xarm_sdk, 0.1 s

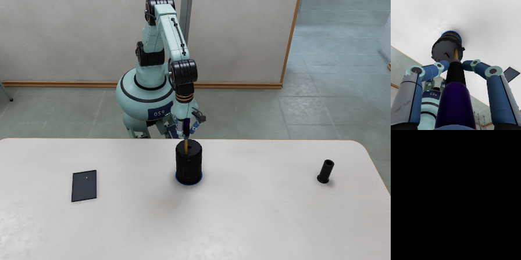R 516 -139 276, 0 1 -100, -36 -93 -1, 25, tips 0 -22 147, 18 11 147, -16 9 147. Base. Camera 1317 -610 1109, -63 40 -66, 53 85 1
arm.set_servo_cartesian([516.1, -138.5, 276.2, -179.2, 0.3, -21.2])
arm.set_gripper_position(151)
arm.move_thumb(0.0, -21.8, 146.6)
arm.move_index(18.3, 10.6, 146.6)
arm.move_middle(-16.4, 9.4, 146.7)
base.move(0.0, 0.0, 0.0)

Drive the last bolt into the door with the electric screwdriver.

arm.set_servo_cartesian([516.6, -138.7, 261.3, -179.3, 1.1, -21.2])
arm.set_gripper_position(153)
arm.move_thumb(0.0, 12.9, 124.6)
arm.move_index(-22.2, -12.7, 112.4)
arm.move_middle(20.8, -11.8, 112.6)
base.move(0.1, 0.1, 0.0)
